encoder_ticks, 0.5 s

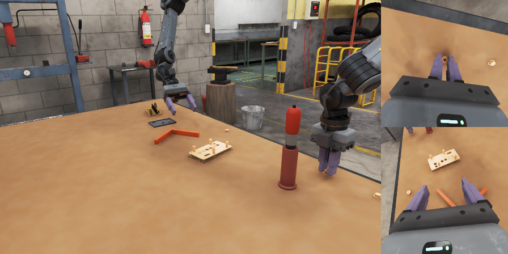R joints 43 55 -106 86 -8 29 -152, 330 -186 113, 5 82 -57, 100 -6 0, 80. L joints 3 61 -69 101 -28 -39 99, 165 332 26, 0 0 -100, -3 100 0, 15. Torso joints 615. Base. Camera 819 714 400, -47 -82 -33, -86 51 -4
2541,2675,843,3029,1962,2372,321,80,2080,2747,1263,3202,1732,1606,3179,15,615,0,0,2048

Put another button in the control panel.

2540,2675,843,3027,1963,2373,321,80,2097,2736,1269,3316,1642,1503,3295,13,616,0,0,2048
